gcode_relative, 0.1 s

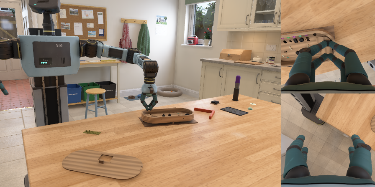R 404 -290 1000, -17 29 -94, 87 50 0, 112, tips 19 -66 131, 19 66 131, -19 66 131, -19 -66 131. L 485 417 862, -3 1 -100, -42 -91 1, 2, tips 19 9 131, 19 -10 131, -19 -7 131, -19 6 131. Base. Camera 1447 -216 1228, -83 50 -25, 51 86 2

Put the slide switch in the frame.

T2 G91 G1 X3.7 Y12.6 Z0.6 A0.0 B-0.2 C1.4 S0.3
